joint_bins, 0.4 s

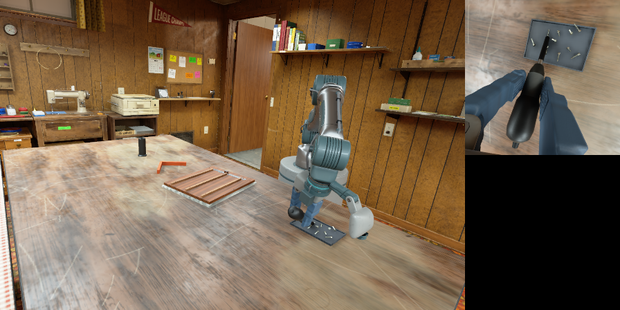R joints -34 53 63 -6 83 39, 561 323 827, -23 -27 -94, 3 96 -28, 31. Torso joints 54. Base. Camera 1193 682 1213, -64 -71 -28, -75 66 7

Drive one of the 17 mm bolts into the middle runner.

128 126 132 128 126 129 61 128 128 128 128
